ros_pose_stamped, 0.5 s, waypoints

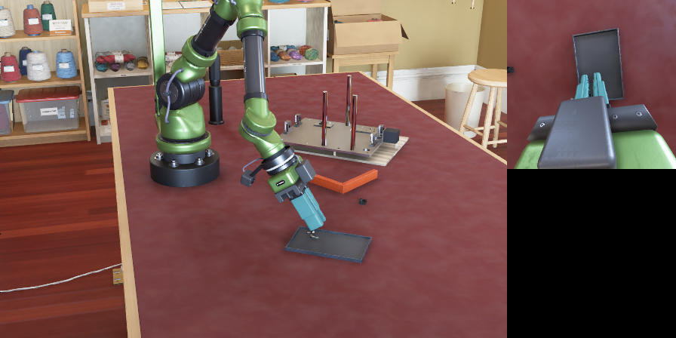R 205 -405 42, 46 -27 -85, -51 -86 0, 11. Camera -162 -1522 617, 20 91 -37, 98 -22 -1
pose: {position: {x: 0.2048, y: -0.4047, z: 0.0423}, orientation: {x: 0.927, y: -0.252, z: 0.268, w: 0.073}}
gripper: {position: 0.0110}

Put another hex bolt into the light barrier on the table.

pose: {position: {x: 0.2070, y: -0.4067, z: 0.0279}, orientation: {x: 0.873, y: -0.225, z: 0.419, w: 0.109}}
